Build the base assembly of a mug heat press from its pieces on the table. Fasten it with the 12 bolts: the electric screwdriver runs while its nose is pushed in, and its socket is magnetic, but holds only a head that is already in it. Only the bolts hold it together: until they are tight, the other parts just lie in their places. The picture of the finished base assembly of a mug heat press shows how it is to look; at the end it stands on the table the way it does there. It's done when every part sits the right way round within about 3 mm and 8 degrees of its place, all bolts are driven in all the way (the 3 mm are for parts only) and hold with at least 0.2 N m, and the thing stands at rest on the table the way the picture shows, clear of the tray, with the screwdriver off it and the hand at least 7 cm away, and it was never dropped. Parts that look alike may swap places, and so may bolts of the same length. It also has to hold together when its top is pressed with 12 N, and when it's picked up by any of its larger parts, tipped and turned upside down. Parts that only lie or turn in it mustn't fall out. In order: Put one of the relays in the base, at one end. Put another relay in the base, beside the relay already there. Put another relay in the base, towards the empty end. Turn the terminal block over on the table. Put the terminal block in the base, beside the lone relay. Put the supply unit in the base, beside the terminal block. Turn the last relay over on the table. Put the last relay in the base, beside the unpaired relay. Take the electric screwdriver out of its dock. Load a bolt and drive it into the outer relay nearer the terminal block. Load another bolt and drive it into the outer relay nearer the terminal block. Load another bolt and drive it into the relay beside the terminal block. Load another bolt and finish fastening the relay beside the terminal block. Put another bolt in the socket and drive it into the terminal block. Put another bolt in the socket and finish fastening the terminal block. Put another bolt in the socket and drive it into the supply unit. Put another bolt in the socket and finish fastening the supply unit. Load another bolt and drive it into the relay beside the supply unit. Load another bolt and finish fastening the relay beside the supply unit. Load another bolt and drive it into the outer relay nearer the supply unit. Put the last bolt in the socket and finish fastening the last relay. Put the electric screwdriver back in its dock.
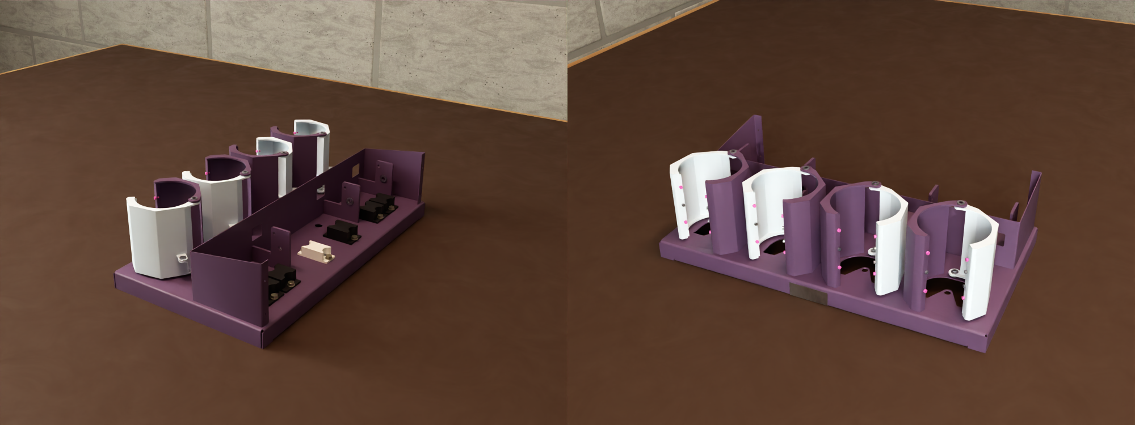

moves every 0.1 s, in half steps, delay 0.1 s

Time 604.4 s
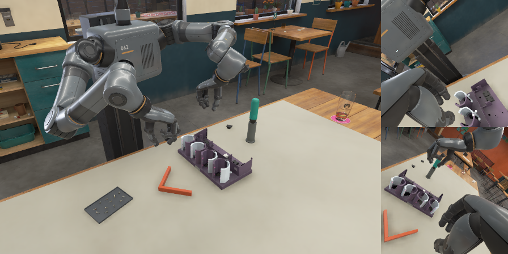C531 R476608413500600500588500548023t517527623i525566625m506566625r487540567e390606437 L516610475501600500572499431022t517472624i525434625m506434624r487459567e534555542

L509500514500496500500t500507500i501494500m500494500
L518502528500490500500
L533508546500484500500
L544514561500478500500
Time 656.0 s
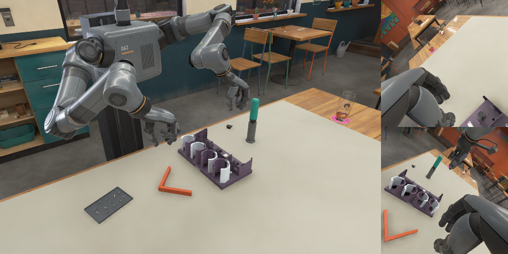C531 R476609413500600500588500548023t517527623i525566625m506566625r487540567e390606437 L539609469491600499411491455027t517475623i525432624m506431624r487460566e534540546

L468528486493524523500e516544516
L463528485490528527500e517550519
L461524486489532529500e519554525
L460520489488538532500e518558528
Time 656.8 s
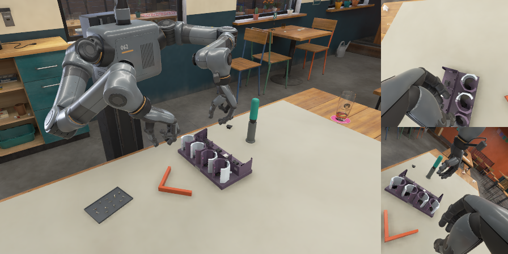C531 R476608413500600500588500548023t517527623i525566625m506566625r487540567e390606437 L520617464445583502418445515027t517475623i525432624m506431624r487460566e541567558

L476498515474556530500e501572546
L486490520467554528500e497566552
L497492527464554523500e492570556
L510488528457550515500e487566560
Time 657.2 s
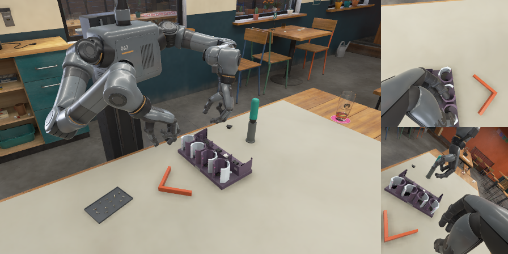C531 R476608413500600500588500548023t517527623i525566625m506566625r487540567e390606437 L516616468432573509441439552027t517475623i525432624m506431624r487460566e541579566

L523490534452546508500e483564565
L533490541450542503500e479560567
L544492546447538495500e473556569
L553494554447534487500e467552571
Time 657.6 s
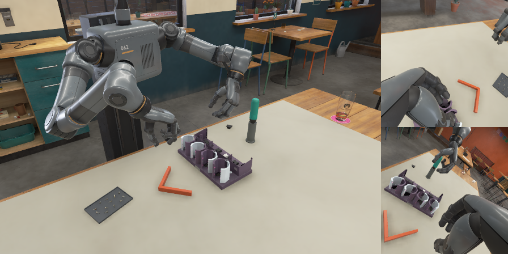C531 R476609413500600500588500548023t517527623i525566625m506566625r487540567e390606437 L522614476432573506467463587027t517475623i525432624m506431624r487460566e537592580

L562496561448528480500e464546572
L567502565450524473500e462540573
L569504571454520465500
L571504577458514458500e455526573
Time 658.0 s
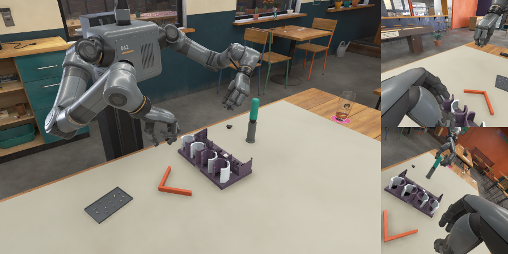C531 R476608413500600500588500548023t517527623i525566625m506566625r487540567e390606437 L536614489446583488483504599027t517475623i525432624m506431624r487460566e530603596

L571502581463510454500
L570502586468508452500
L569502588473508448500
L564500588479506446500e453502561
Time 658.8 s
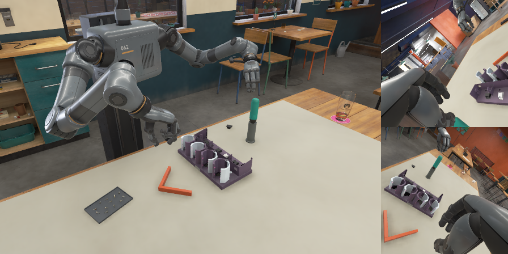C531 R476608413500600500588500548023t517527623i525566625m506566625r487540567e390606437 L569612527517588456518541590027t517475623i525432624m506431624r487460566e507606628

L538486572501502453500e465486540
L533484565504502458500e469482534
L527484558506502462500e472482529
L522484550505502466500e475484526
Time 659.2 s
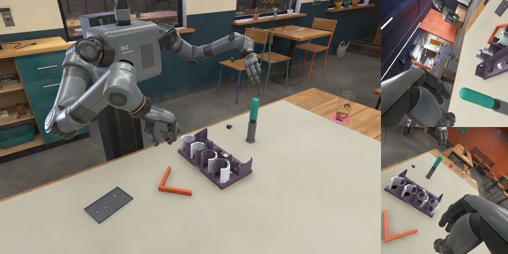C531 R476608413500600500588500548023t517527623i525566625m506566625r487540567e390606437 L577609542544579457531531590027t517475623i525432624m506431624r487460566e499603635

L516486541505502473500e480488522
L514488533505500477500e484488516
L511490526505500483500
L508492516502500489500
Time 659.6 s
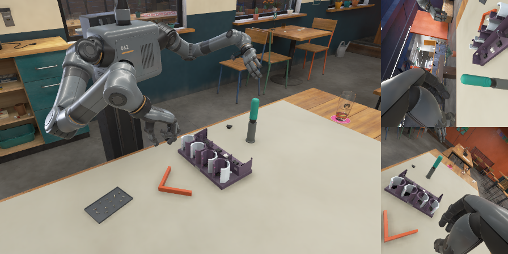C531 R476608413500600500588500548023t517527623i525566625m506566625r487540567e390606437 L581605549557571459537522590027t517475623i525432624m506431624r487460566e496600639

Le498496505
L501500502
hold
hold
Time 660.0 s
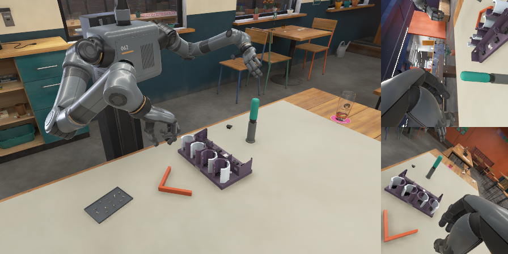C531 R476608413500600500588500548023t517527623i525566625m506566625r487540567e390606437 L581605550559570460537521590027t517475623i525432624m506431624r487460566e495600640

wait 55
Lt499502501i500498501m500501500
Lt499510502i501488503m500510494
Lt499523502i502478502m500519477
Lt500529500i503470499m500523459
Lt500528497i502477497m500514464
Li502485497m500505478
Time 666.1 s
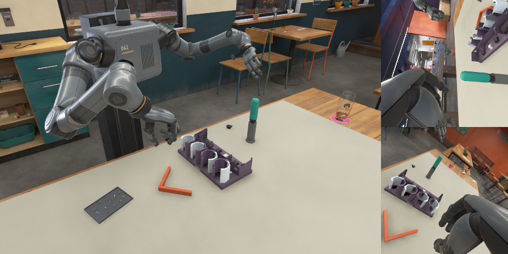C531 R476608413500600500588500548023t517527623i525566625m506566625r487540567e390606437 L581605550559570460537521590048t516495626i527410627m506451601r487460566e495600640

Lt501509497m500502491
Lm500501494
Lm500500496
Lt500501500m500499497
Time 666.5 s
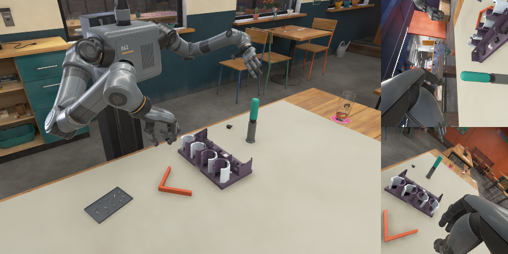C531 R476608413500600500588500548023t517527623i525566625m506566625r487540567e390606437 L581605550559570460537521590069t517512622i529395624m506457578r487460566e495600640

hold
hold
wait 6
Lt500498501i500502501
L494506500t499493501i499507501
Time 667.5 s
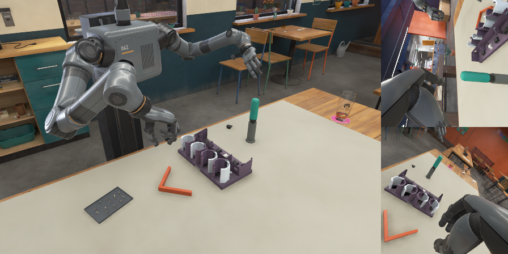C531 R476608413500600500588500548023t517527623i525566625m506566625r487540567e390606437 L581605550559570460537521590070t517513622i529395624m506456575r487460566e495600640

L485514501t500489501i499511501
L473530501t500489501i499512500
L464546500t500489498i499512495
L455564499t500488492i499512489
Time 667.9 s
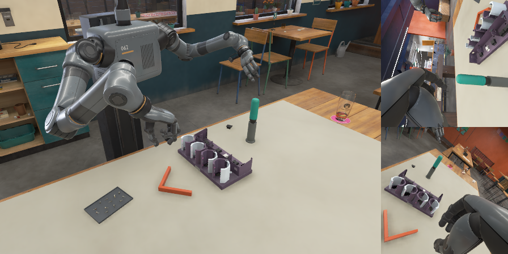C531 R476608413500600500588500548023t517527623i525566625m506566625r487540567e390606437 L576611550559570460537521590050t517500623i527410624m506456575r487460566e489603641

L449580501t500486485i499512485
L449588501t500489487i499510489
L451590500t500490491i499510494e442512503
L453592499t500499500i500500499
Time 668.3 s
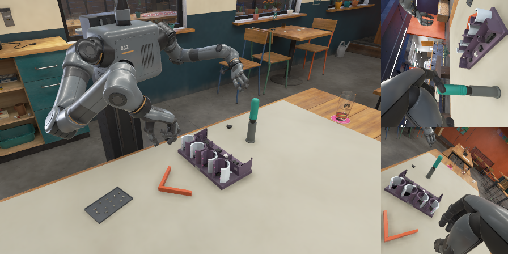C531 R476608413500600500588500548023t517527623i525566625m506566625r487540567e390606437 L566627550559570459537521590029t517485610i527424610m506456575r487460566e479606641

L458594500t500493498i499507498m500500498r500500499
L461594499t501487497i499512496m500500497r500500497
L465594502t502482494i499517494m500500497
L468596500502502499500t501487496m500500497r500500497
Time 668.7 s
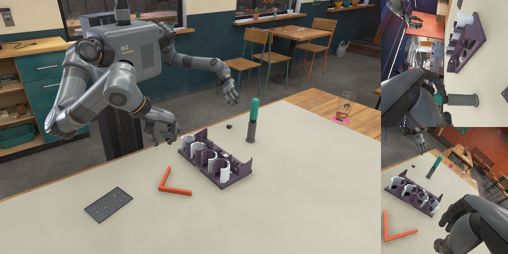C531 R476608413500600500588500548023t517527623i525566625m506566625r487540567e390606437 L557648550559570459537521590013t518475607i526435607m506456573r487460564e468609640

L473596501t499507502i500492504m500500503r500500503
L479586501i501488505
L484572501
L490552501
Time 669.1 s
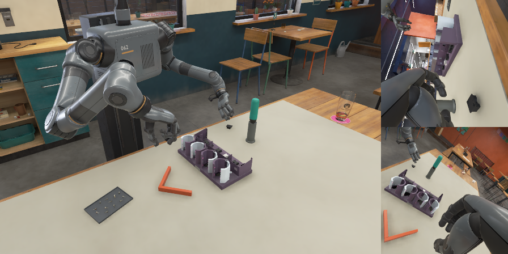C531 R476608413500600500588500548023t517527623i525566625m506566625r487540567e390606437 L552670551559570459538520590017t517477608i526430609m506456575r487460567e462615636

L496532499t500501500
L497516499
L498506501
hold
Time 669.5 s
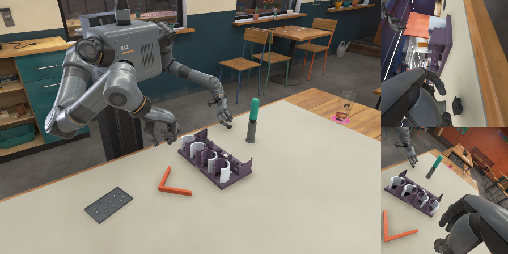C531 R476608413500600500588500548023t517527623i525566625m506566625r487540567e390606437 L551674550559570459538520590019t517478608i526429609m506456575r487460567e462616634

hold
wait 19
L500504500
L503510501500498500500
L503516501
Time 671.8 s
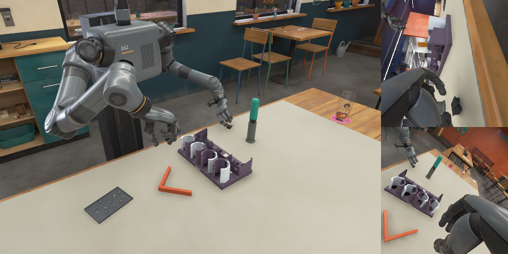C531 R476608413500600500588500548023t517527623i525566625m506566625r487540567e390606437 L551675551559570460538520590019t517478608i526429609m506456575r487460567e462616634

L503522501498498501500
L503524501
L502520499500498500500
L500514500
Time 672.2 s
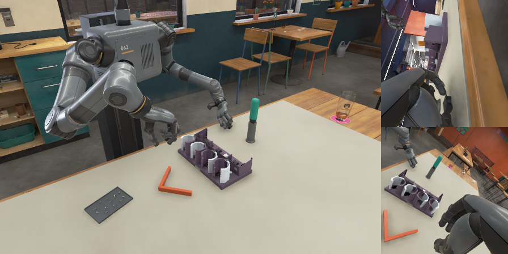C531 R476608413500600500588500548023t517527623i525566625m506566625r487540567e390606437 L552679551559570460536521591019t517478608i526429609m506456575r487460567e462618632

L498508501
L500508500
Lt502501501
Lt502500501
Lt502498500i500503499m500500499r500500499
Lt502496500i499504499m500500497r500500497
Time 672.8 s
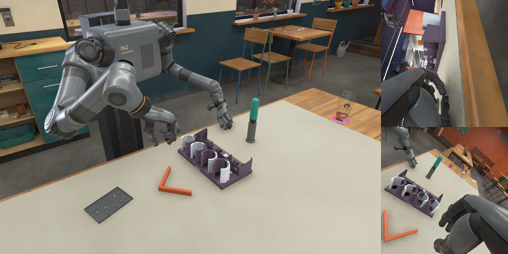C531 R476608413500600500588500548023t517527623i525566625m506566625r487540567e390606437 L552680551560570461536520591018t515477607i526429609m506456575r487460567e462618632

hold
Lt503496500i500503499m500500497r500500497
Lt503496500m500500497r500500497
Lt502496500i500502500m500500497r500500497
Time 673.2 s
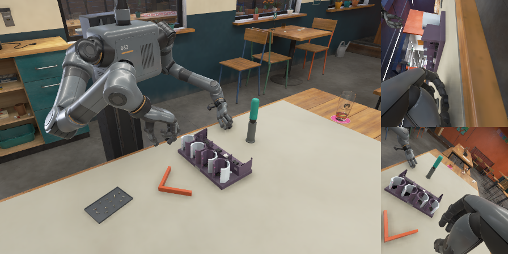C531 R476608413500600500588500548023t517527623i525566625m506566625r487540567e390606437 L552680551560570461536520591014t515475606i526433608m506456572r487460564e462618632

Li500502500m500500497r500500497
Lt502497500m500500497r500500497
L497504499t502497500i500502500m500500497
Lt502497500i500502500m500500497r500499498
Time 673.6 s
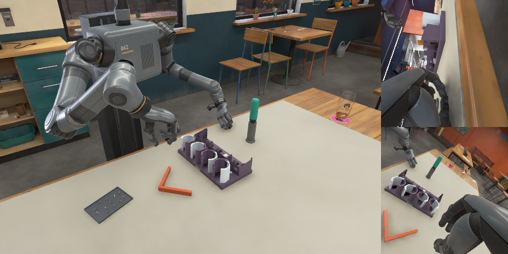C531 R476608413500600500588500548023t517527623i525566625m506566625r487540567e390606437 L552680551560570461536520591010t516472606i526436607m506456568r487460560e462618632

Lt502496500i500503500m500500497r500499498
hold
Lm500499498r500499499
Lt502496499i500503499r500499499
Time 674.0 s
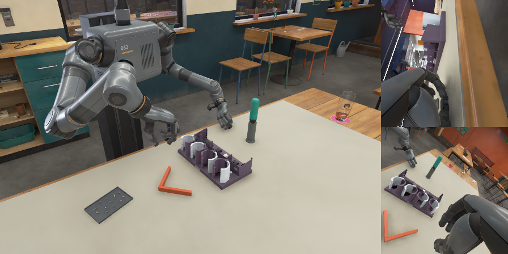C531 R476608413500600500588500548023t517527623i525566625m506566625r487540567e390606437 L552680551560570461536521591009t516472607i525437608m506456564r487458557e462618632

hold
Lr500499499
Lt502496499
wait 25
L497502499
hold
L497500499
L498496501
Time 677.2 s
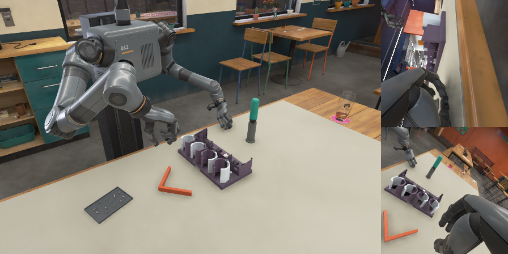C531 R476608413500600500588500548023t517527623i525566625m506566625r487540567e390606437 L552680551560570461536521591009t516471607i525437608m506455564r486457556e462618632

L500492500t501496499
L499486498501500502500i500504499
L499480496505498507500
L497474491510496516500
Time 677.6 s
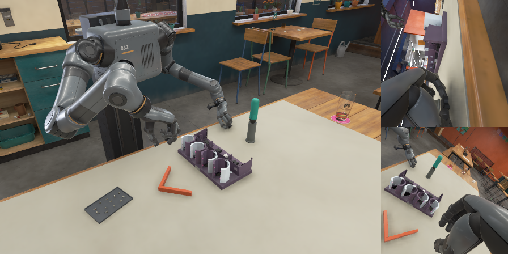C531 R476608413500600500588500548023t517527623i525566625m506566625r487540567e390606437 L551679551559570461536521591009t516471607i525436608m506455563r486457556e462618633

L493470481514494529500
L490472472520490540500
L486478465525488548500
L484484461525486555500
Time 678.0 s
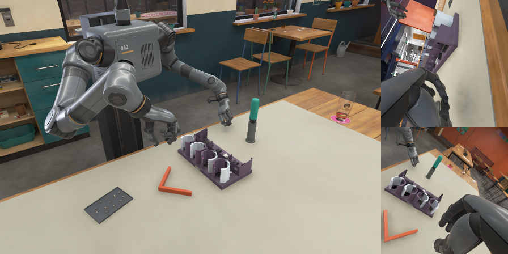C531 R476608413500600500588500548023t517527623i525566625m506566625r487540567e390606437 L549674547545585471528517595009t516471607i525437609m506455563r486457556e469615636

L486488458524486557500
L484492459523486560500
L484496459521486560500t501496499
L484500459519486561500
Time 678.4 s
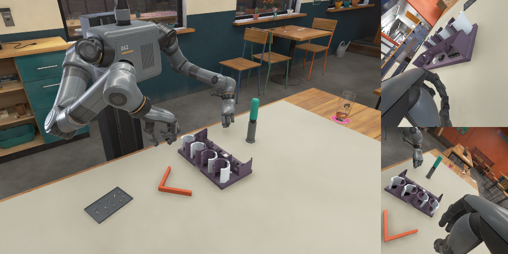C531 R476608413500600500588500548023t517527623i525566625m506566625r487540567e390606437 L544671538502600494511506599008t516471607i525437609m506455563r486457556e489618627

L484504459517486562500e559518439
L484508459515486561500
L484514461514486559500
L487518469511488556500
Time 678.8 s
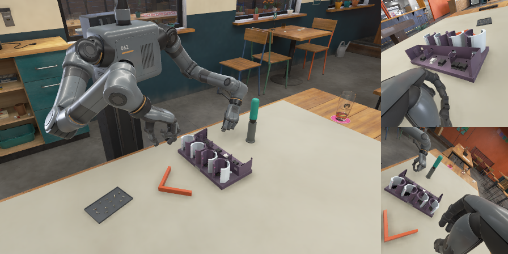C531 R476608413500600500588500548023t517527623i525566625m506566625r487540567e390606437 L539673530457590504500496600008t516471607i525437609m506455563r486457556e501622613

L488524477508490548500
L492524484506492534500
L496524489503494520500
L501518496501496510500
